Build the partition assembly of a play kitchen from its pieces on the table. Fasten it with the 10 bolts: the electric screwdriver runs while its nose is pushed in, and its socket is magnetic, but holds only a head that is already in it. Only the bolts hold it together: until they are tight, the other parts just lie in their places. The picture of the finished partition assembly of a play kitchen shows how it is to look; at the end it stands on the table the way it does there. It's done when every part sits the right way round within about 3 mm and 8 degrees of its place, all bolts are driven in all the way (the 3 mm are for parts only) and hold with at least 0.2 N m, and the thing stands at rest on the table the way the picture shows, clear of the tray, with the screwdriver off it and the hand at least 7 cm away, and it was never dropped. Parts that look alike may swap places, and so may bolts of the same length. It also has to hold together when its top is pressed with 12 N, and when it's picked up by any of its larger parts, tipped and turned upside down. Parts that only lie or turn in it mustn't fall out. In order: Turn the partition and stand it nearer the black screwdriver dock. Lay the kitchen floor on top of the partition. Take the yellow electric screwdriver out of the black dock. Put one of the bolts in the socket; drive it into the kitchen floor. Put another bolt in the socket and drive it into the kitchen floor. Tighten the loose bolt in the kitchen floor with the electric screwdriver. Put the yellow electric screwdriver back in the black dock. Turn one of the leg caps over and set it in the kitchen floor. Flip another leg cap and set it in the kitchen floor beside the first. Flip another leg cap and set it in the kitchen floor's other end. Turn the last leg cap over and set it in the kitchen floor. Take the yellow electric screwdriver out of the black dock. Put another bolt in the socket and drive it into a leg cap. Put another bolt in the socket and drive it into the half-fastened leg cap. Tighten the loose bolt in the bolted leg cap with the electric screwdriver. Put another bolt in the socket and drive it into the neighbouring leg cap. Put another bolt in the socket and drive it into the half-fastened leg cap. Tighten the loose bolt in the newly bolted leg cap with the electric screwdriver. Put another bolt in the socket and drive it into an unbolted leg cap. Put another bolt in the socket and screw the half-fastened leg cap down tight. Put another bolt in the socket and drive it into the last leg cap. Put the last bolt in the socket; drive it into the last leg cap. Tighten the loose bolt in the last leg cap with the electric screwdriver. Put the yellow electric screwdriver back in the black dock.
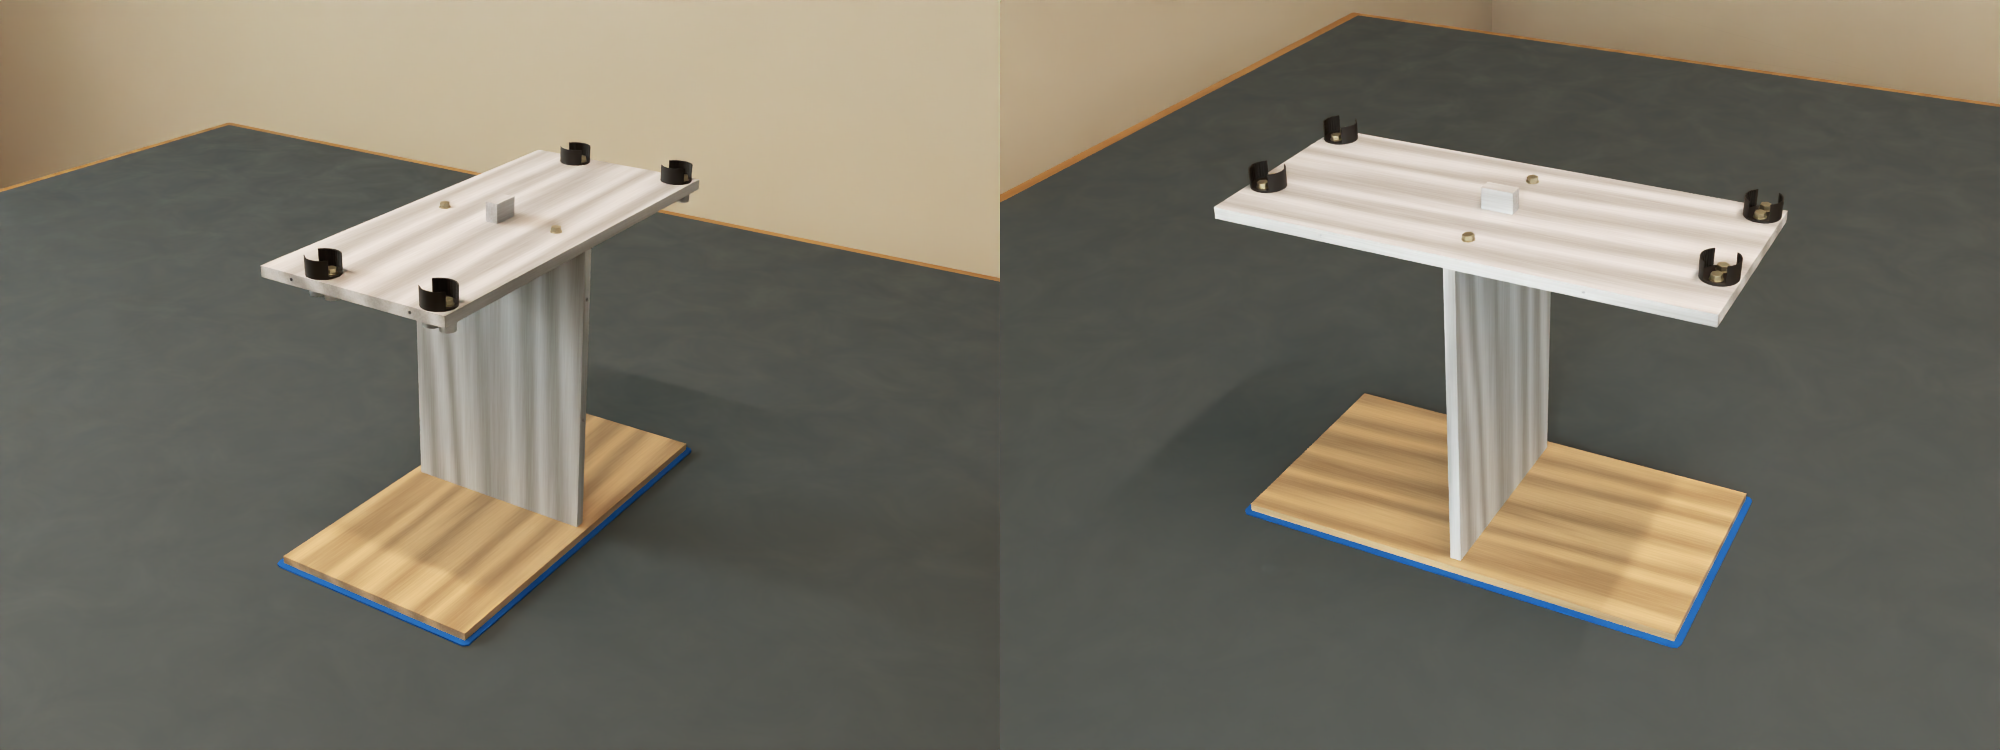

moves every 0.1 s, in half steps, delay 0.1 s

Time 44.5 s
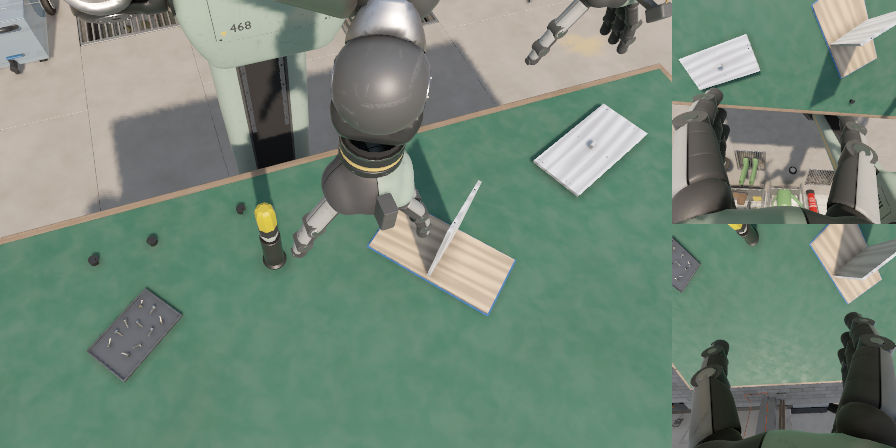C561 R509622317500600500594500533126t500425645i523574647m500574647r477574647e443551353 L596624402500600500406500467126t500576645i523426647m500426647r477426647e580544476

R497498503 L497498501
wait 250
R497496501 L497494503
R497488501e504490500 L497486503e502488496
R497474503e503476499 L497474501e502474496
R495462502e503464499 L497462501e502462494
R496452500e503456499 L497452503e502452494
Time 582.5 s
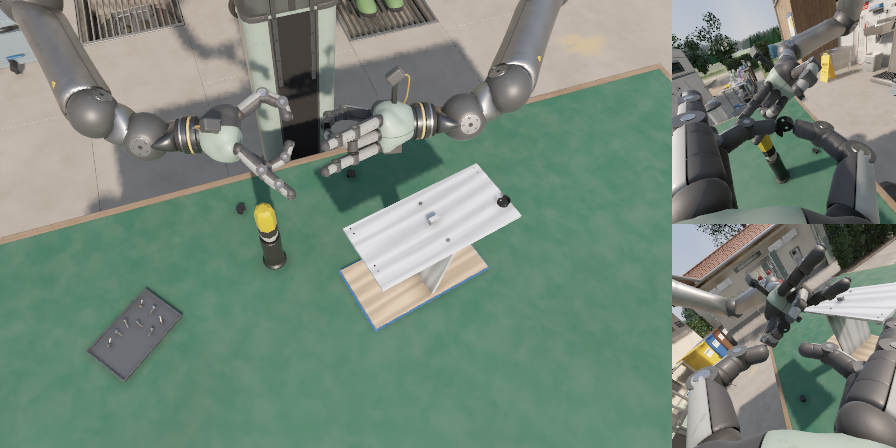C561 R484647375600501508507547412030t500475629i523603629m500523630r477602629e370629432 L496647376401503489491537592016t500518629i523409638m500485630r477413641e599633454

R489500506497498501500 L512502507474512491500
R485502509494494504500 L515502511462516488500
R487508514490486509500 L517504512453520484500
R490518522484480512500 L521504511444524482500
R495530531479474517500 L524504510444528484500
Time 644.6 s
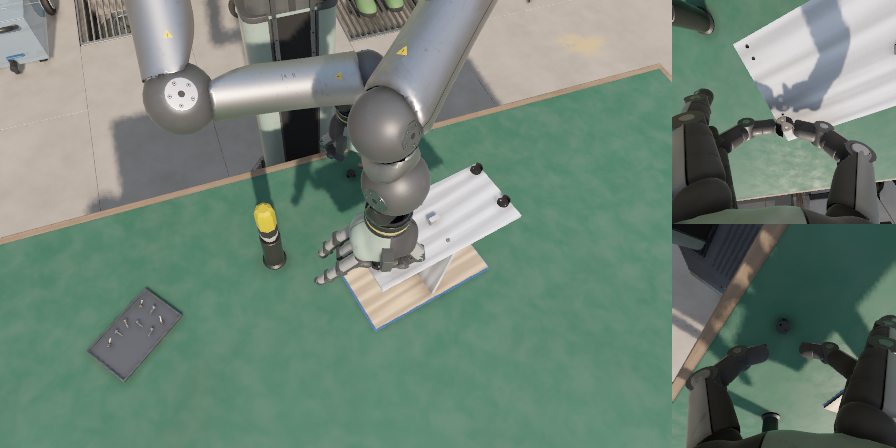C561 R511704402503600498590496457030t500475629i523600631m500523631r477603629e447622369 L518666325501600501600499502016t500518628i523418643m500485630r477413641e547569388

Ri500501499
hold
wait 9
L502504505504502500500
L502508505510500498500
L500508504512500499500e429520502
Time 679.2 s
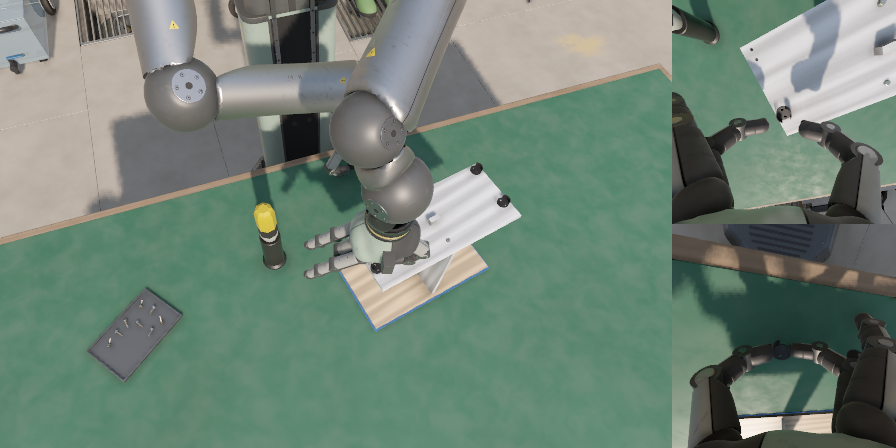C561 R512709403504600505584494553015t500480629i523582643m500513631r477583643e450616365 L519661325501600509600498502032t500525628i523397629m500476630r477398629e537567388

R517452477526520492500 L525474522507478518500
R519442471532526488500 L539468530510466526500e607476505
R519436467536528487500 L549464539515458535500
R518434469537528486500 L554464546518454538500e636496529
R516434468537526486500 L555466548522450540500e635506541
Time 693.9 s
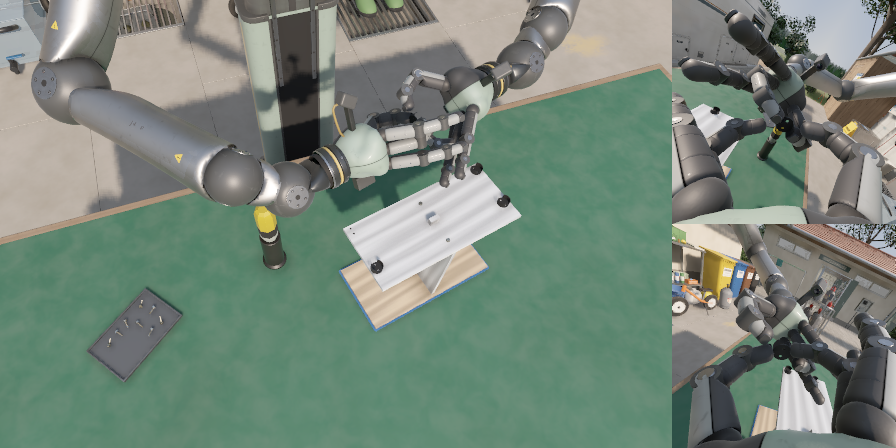C561 R533634371583500556549453427015t500480629i523582643m500513631r477583643e408623373 L531635370418497442448460576034t500526628i523397629m500474630r477398629e618614482

Lt500502500m500501500
Lt500501499i500502502m500501499r500503503
Li500506505m500500498r500506505
Lt500497499i500508506m500504498r500506505
Li500507506r500506505
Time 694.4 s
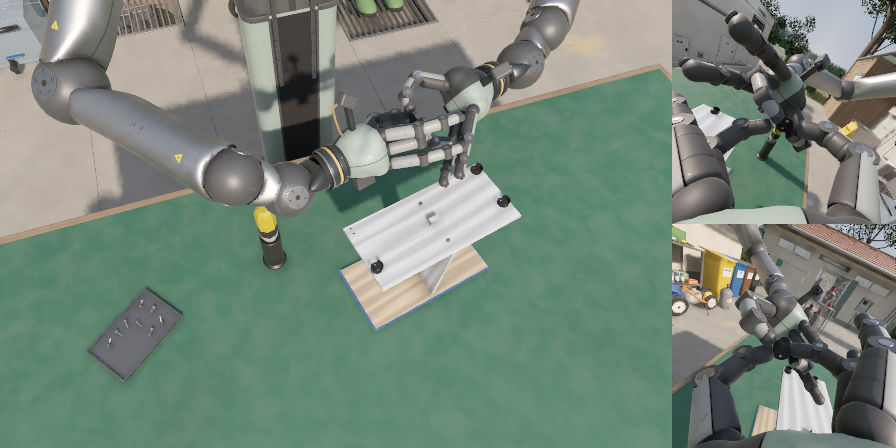C561 R533635371583500556550453427015t500481629i523582643m500513631r477583643e408623373 L531635370418497442448460576025t500523628i523399631m500480630r477400631e618614482

Li500506505m500503500r500506505
Lt500497499i500507505m500503500r500507505
Li500504502r500504503
Lt500497499i500501501
Lt500496499i500503501m500503499r500502501
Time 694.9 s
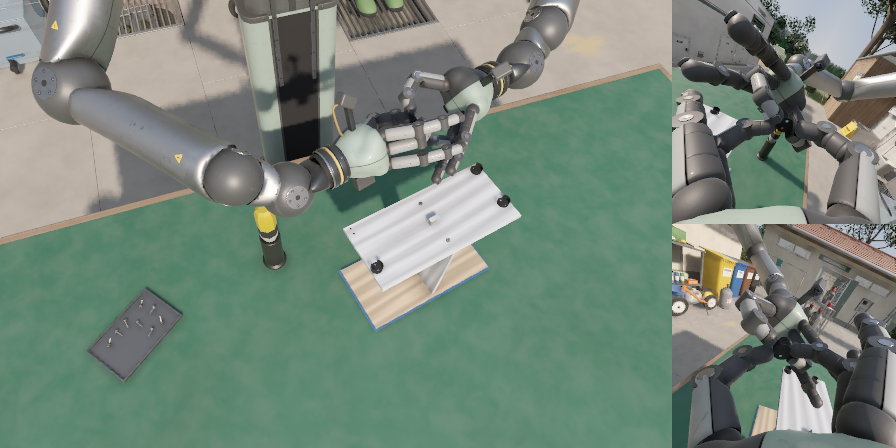C561 R533635371583500556549453427015t500481629i523582643m500513631r477583643e408623373 L531634370418497443448460576019t500521628i523410639m500484629r477409639e618614482

Li500504503r500502501
Li500501500
Lr500503502
Lr500504502
Lt500496499
hold
Lm500503500r500503501
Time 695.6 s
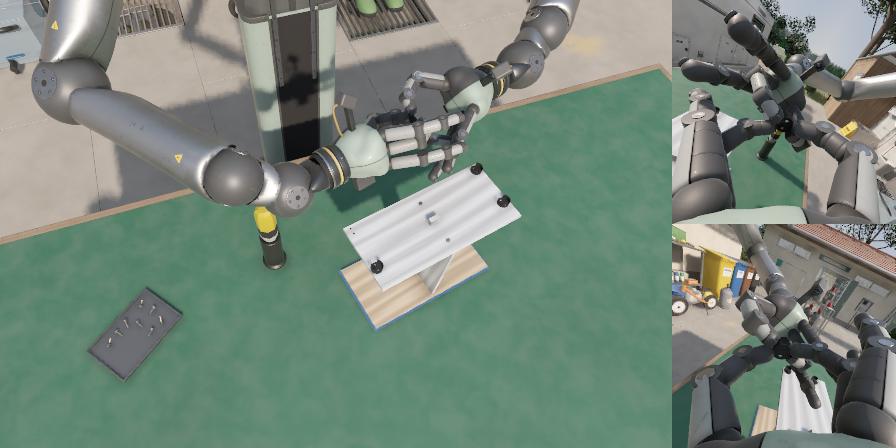C561 R533635371583500556549453427015t500481629i523582643m500513631r477583643e408623373 L531634370418497443448460576018t500519629i523414642m500484629r477414641e618614482

hold
Lm500504499
Lr500501501
Rt500502499m500497498
Rt500501500m500499500
Rt500499500m500501500
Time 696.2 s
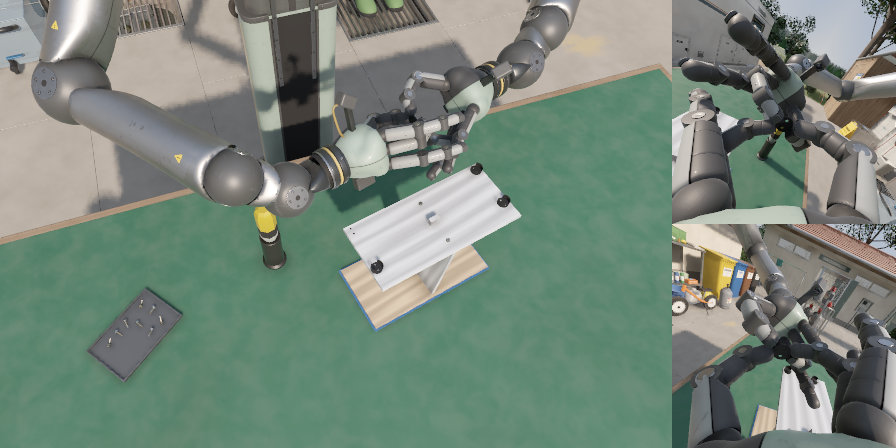C561 R533635371583500556549453427015t500481629i523582643m500514631r477583643e408623373 L531634370418497442448460576017t500519629i523414642m500484630r477417643e618614482

hold
Rt500498500m500501500
Rt500498500m500501500
Rt500495501m500504500 Lt500496499
Rt500492500i500509495m500509499r500509495
Rt500492501i500515491m500507500r500514491 Lm500504499
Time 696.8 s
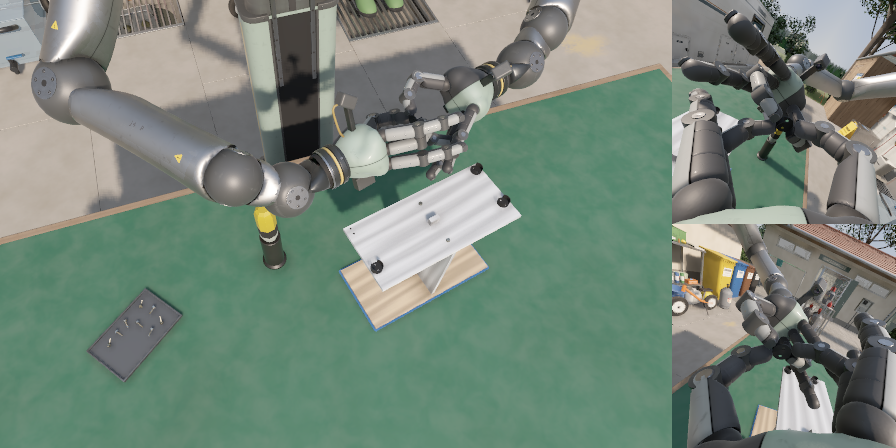C561 R533635371583500556549453427020t500479628i523582643m500516631r477583643e408623373 L531635370418497442448460576017t500519629i523414642m500485629r477418643e618614482

Rt500493500r500515490
Rt500497500i500510493r500511492
Rt500502500i500508494r500507494 Lm500505498
Rt500504500i500506495r500504496
Rr500503498
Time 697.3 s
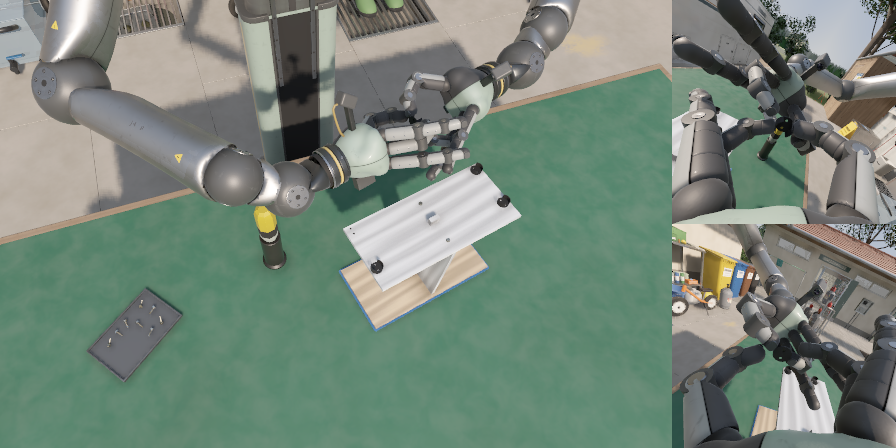C561 R533634371583500556550453427034t500471629i523598633m500523631r477600632e408623373 L531635370418497442448460576016t500518629i523414642m500484630r477418643e618614482

Ri500502498
hold
R496498500
R492498499
R487498494
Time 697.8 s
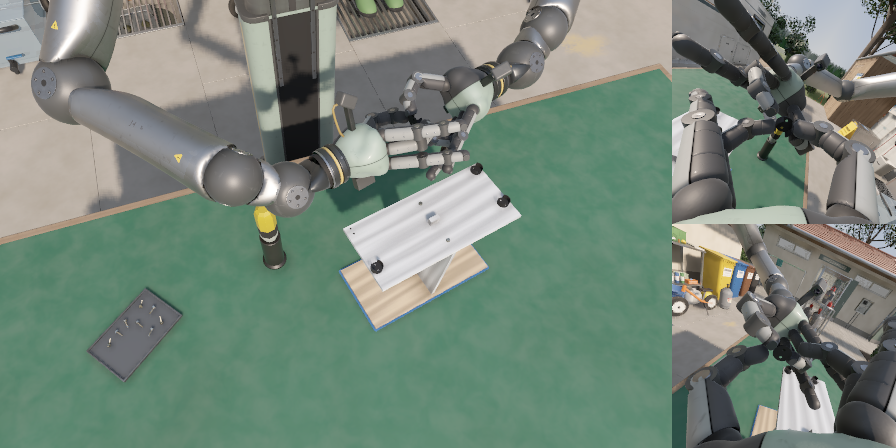C561 R532634371583500556549453427030t500475629i523602629m500523631r477602629e407622373 L531635370418497443448460576016t500518629i523414642m500484630r477418643e618614482

R479498489
R470498483
R464500478
R460500476
R462498477
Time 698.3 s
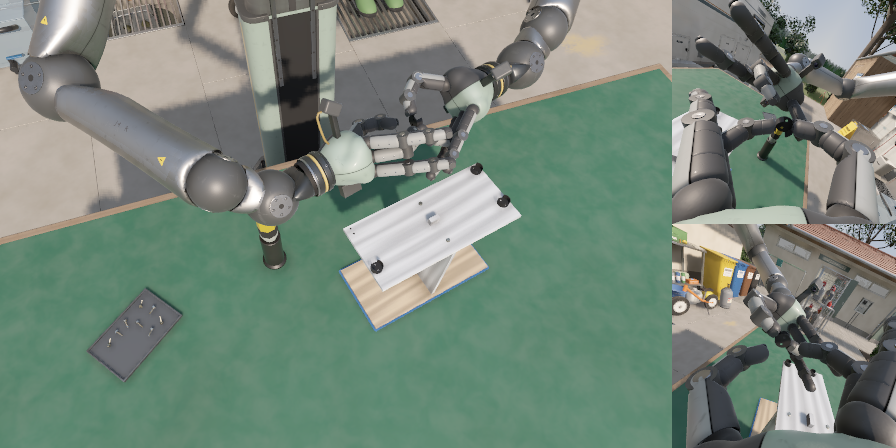C561 R527634367583500556549453427030t500475629i523602629m500523631r477602629e404620373 L531635370418497443448460576016t500518629i523414642m500484630r477418643e618614482

R469498482
R482498492
hold
hold
hold
Lm500505497
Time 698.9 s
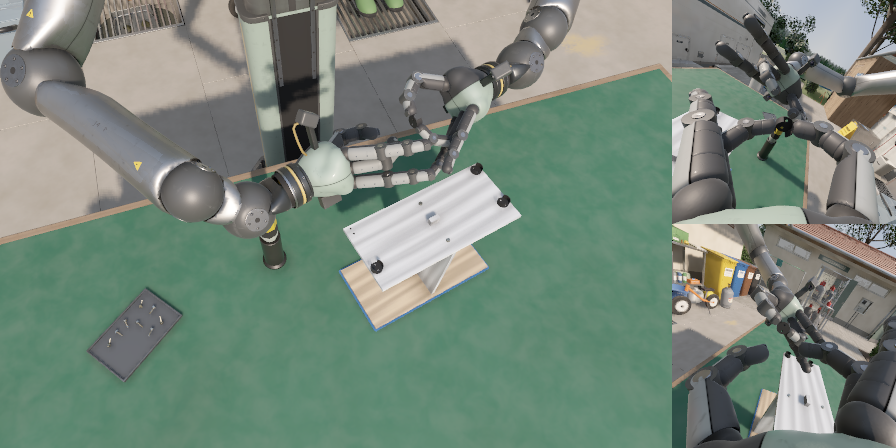C561 R520635363583500556549453427030t500475629i523602629m500523631r477602629e401618372 L531635370418497442448460576016t500518629i523414642m500484630r477418643e618614482

R499498502
hold
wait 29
R498498504
R496494509
R492490518e486496503
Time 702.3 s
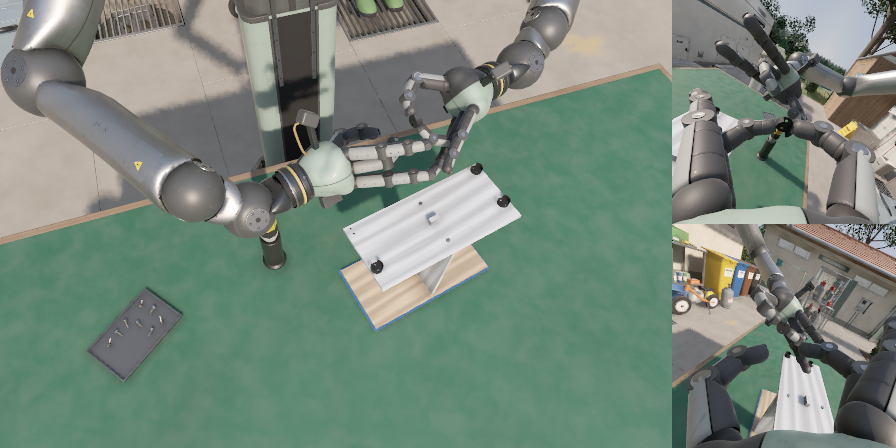C561 R520634363583500556549453427030t500475629i523602629m500523631r477602629e400618372 L531635370418497442448460576016t500518629i523414642m500485630r477418643e618614482

R487484534 L497500501
R482480547 L496502500500502496500
R477474558 L490506493497508488500
R476470566500498500500 L483512484494514478500
R475468568 L477520473491522466500
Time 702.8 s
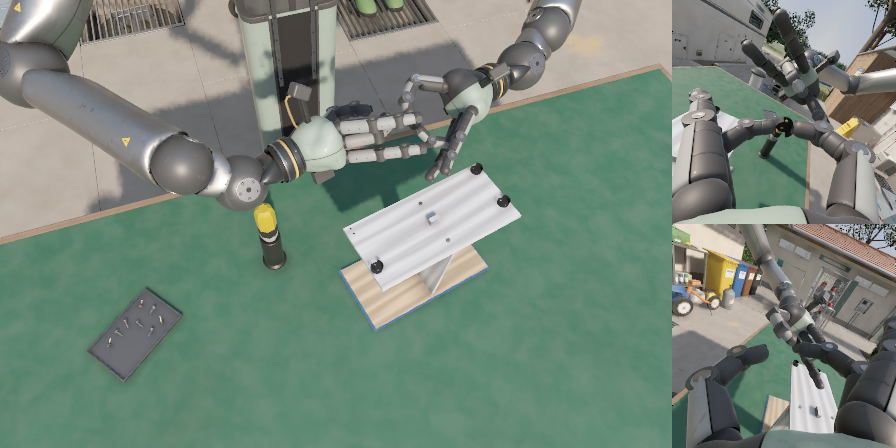C561 R517630373583500556550453427030t500475629i523602629m500523631r477602629e393618377 L530636369417499445449463578016t500518629i523414642m500485630r477418643e618614480

R475470568 L472528464489528456500
R474472565 L468530462489532451500
R476472559 L468530462488536447500
R480476550 L470528465488536447500
R485484539 L470528465488536447500
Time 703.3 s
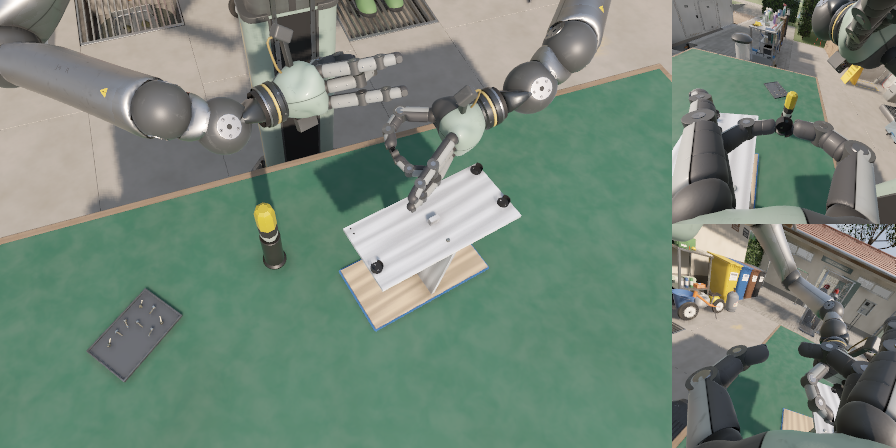C561 R510622390582500557550453427030t500475629i523602629m500523631r477602629e381617386 L522644360411530467463491592016t500518629i523414642m500485630r477418643e617611454

R491488525 L471526467489538445500
R497494512 L474522469491538446500
L476522470490536448500e445432382
L477522473490536448500
L478520475489536445500
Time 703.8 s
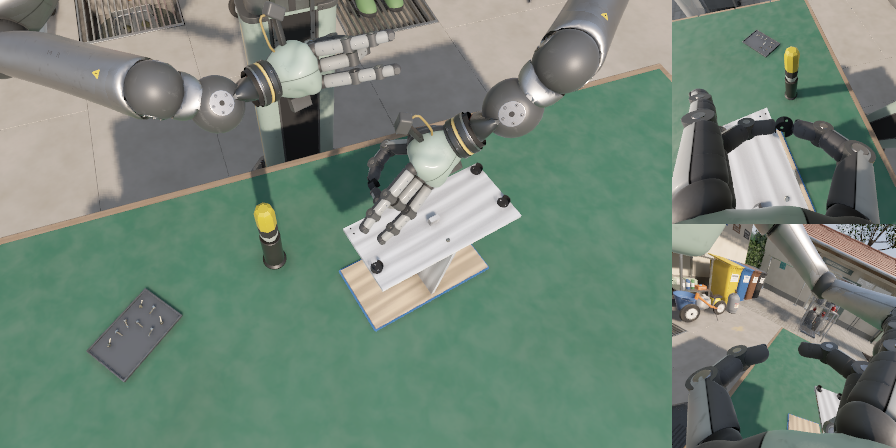C561 R508620396582500557550453427030t500475629i523602629m500523631r477602629e378616389 L515653351428569491499511599016t500518629i523414642m500485630r477418643e606598422

L478518480489536445500
L480516480490536448500e404416415
L482516481490536448500e394406423
L486516483489534450500e386406437
Re499500497 L488518488490532454500e386426452
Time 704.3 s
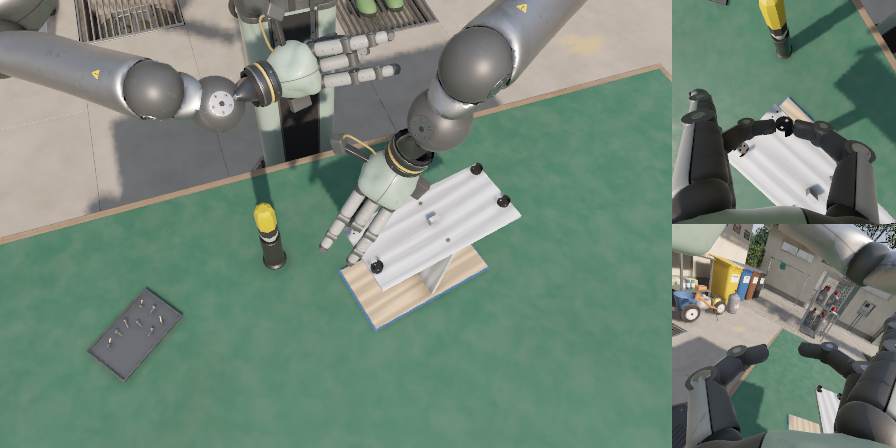C561 R508620396582500557550453427030t500475629i523602629m500523631r477602629e378616389 L510659345469595502539511591016t500518629i523414642m500485629r477418643e582576397

L493516490492524464500
L495516496494516473500e425482482
Re501498498 L497510497496510485500
L499512502499506493500e471490496
Re498508499
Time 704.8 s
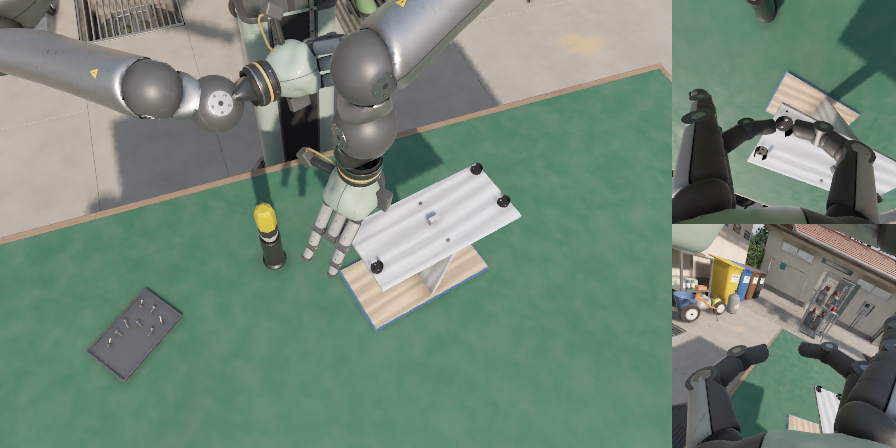C561 R508620396582500557550453427030t500475629i523602629m500523631r477602629e378615388 L509664341499600499559501581016t500518629i523414642m500485629r477418643e560565389

hold
hold
L501504507
hold
hold
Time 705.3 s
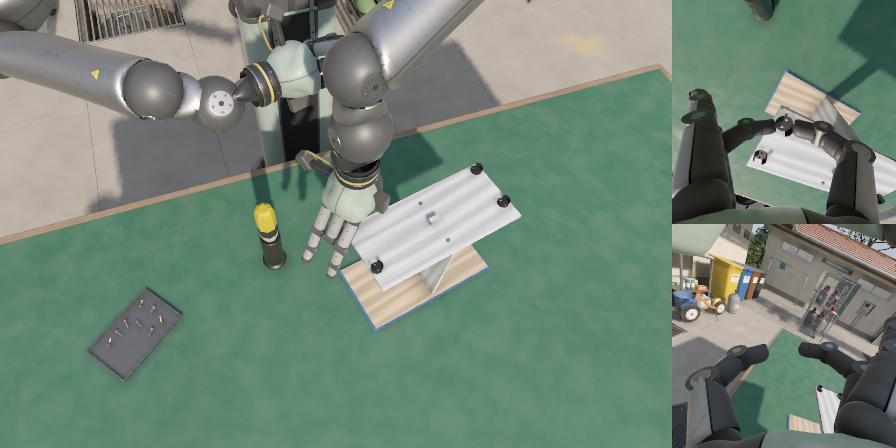C561 R508620396582500557550453427030t500475629i523602629m500523631r477602629e378616388 L509665342500600499560500580016t500518629i523414642m500485629r477418643e558563389

R501498503
L501498503
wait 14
L503502503
L504508502502500501500
L504512502503500503500
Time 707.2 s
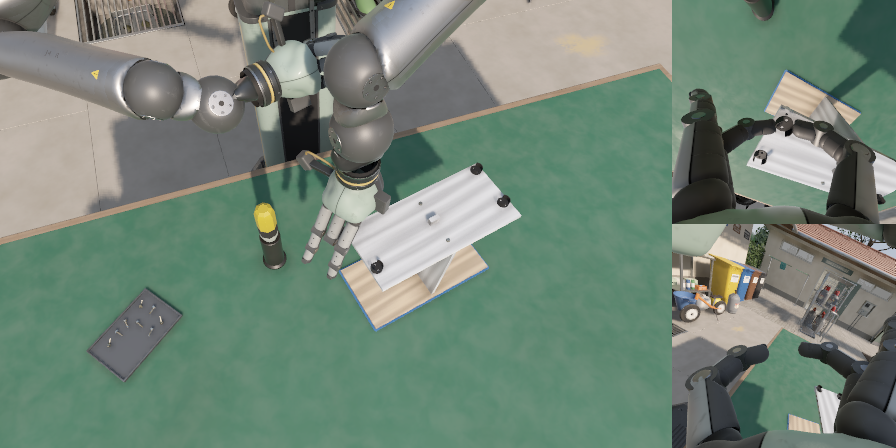C561 R508620396582500557550453427030t500475629i523602629m500523631r477602629e378616388 L509665342500600499560500580016t500518629i523414642m500485629r477418643e558563389

L501510503503500503500
L503508503
L501504503
L501502503
hold
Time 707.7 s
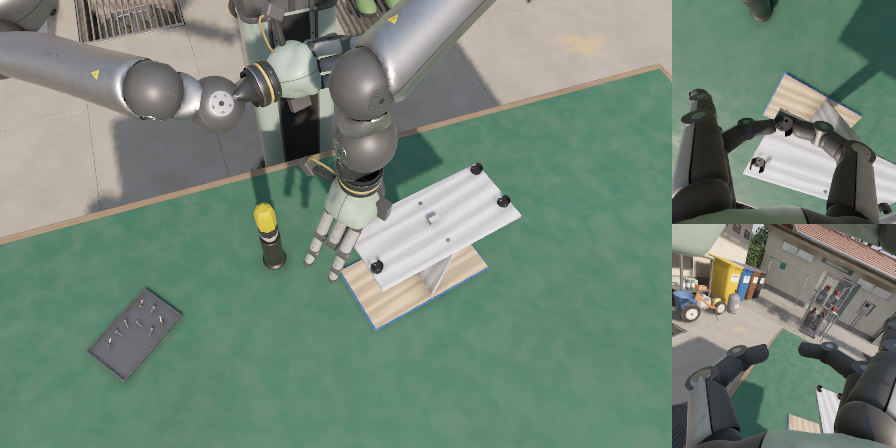C561 R508620396582500557550453427030t500475629i523602629m500523631r477602629e378616388 L509668341499600501560500580016t500518629i523414642m500485629r477418643e558565389

Lt500499499i500497498m500503499
Lt500500501i500499500m500501500
Lt500501500m500499500
Lt500501500
Lt500502500m500499499
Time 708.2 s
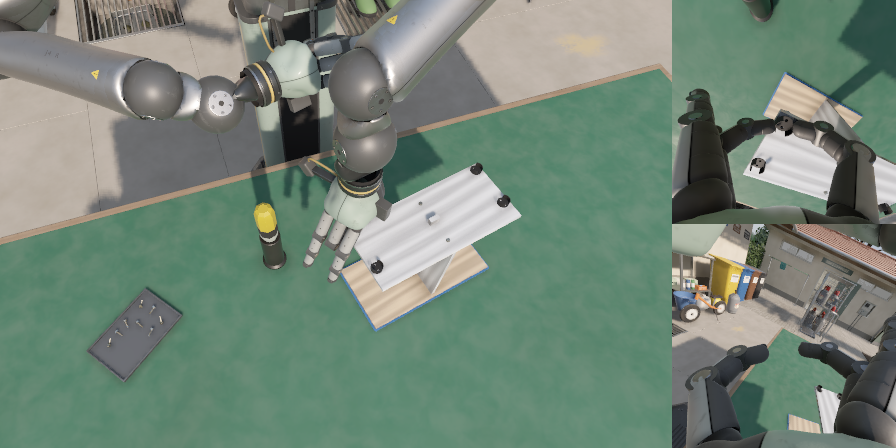C561 R508620396582500557550453427030t500475629i523602629m500523631r477602629e378616388 L509668341499600501560500580017t500518629i523414642m500484630r477418643e558565389

Lt500502500m500499500r500499499
Lt500505501i500499499m500496500r500497499
Lt500506500
Li500498499m500498500
hold
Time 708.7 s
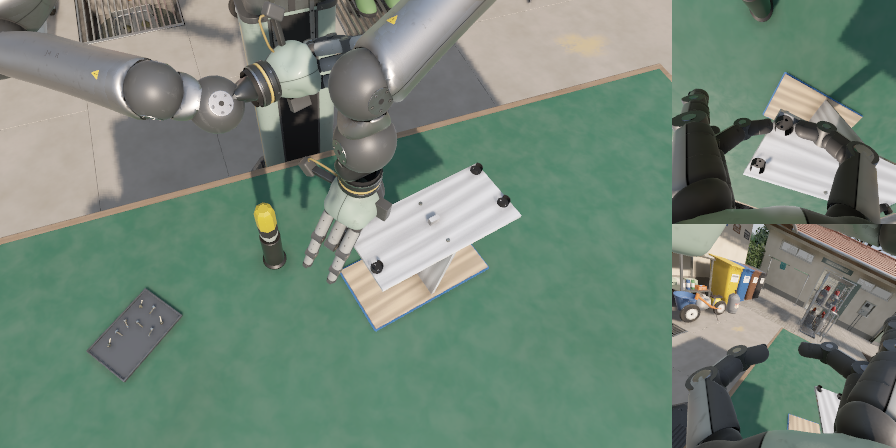C561 R508620396582500557550453427030t500475629i523602629m500523631r477602629e378616388 L509668341499600501560500580024t500522629i523413641m500480630r477415642e558565389

hold
Lt500500501
L501496503r500500499
L501494503t500499501
L501490503t500499500i500498498r500497498
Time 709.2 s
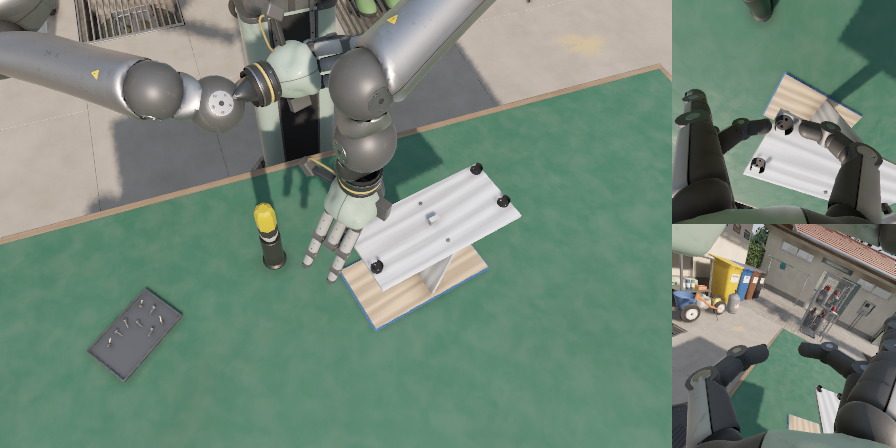C561 R508620396582500557550453427030t500475629i523602629m500523631r477602629e378616388 L509668341499600501560500580027t500524629i523411640m500480630r477416642e558565389

L502482505i500493495m500499500r500489493
L502476505i500491493r500487491
L500474504i500492494r500488491
L501478503t500499500m500499501r500491493
L501488503i500496497
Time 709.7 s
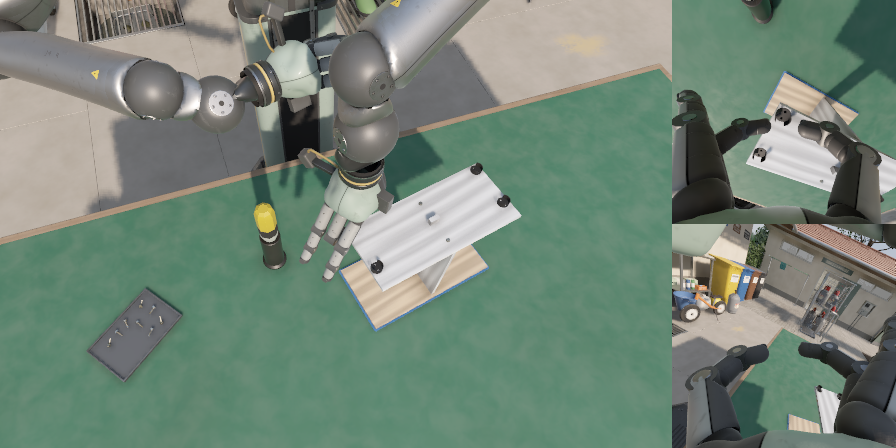C561 R508620396582500557550453427030t500475629i523602629m500523631r477602629e378616388 L509663342498600501560500580028t500524629i523407637m500479630r477402633e559563389

Li500490492
Lr500499499
L501498503i500494494
hold
Li500497497
Lr500498498
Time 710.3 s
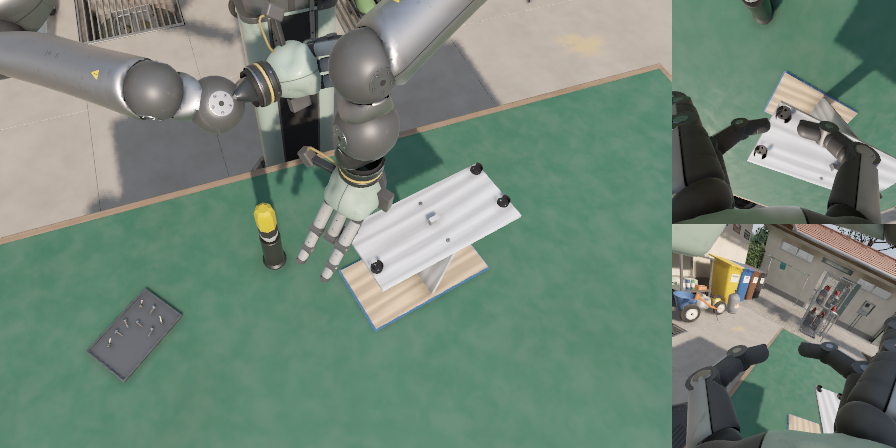C561 R508620396582500557550453427030t500475629i523602629m500523631r477602629e378616388 L509662342498600501560500580027t500523629i523401632m500478631r477399631e559562389

Li500496496
Li500496496
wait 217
L501496503
L501492503
L498490505499498506500
L493490510501494513500
L487492514501488522500
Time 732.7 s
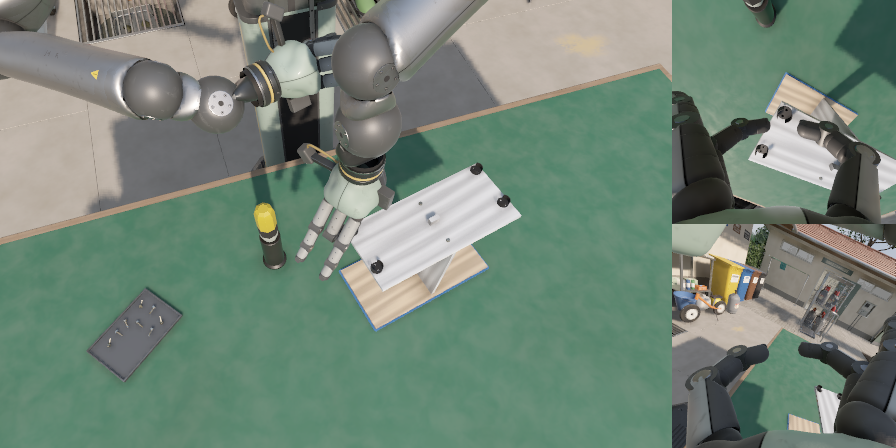C561 R508620396582500557550453427030t500475629i523602629m500523631r477602629e378616388 L508661342495600501559502581027t500523629i523401632m500478631r477399631e560562390

L479496517499484532500
L475504522498482539500
L474508526499478543500
L470510524498476545500
L470510524497476547500
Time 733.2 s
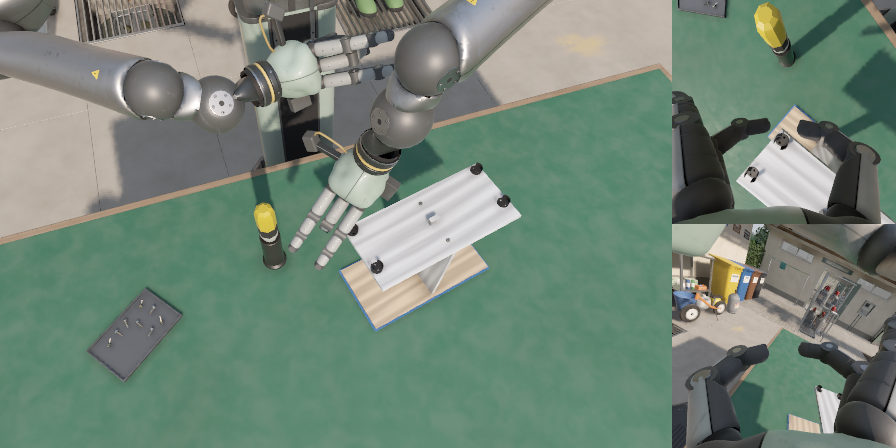C561 R508620396582500557550453427030t500475629i523602629m500523631r477602629e378616388 L501662347463593497540519590027t500523629i523401632m500478631r477399631e579571395

L468512528495476546500
L467512529494474543500
L465512530494472543500
Rt500501500m500498500 L464514532494472543500e542582569
Rt500504500m500495500 L466514533492470542500
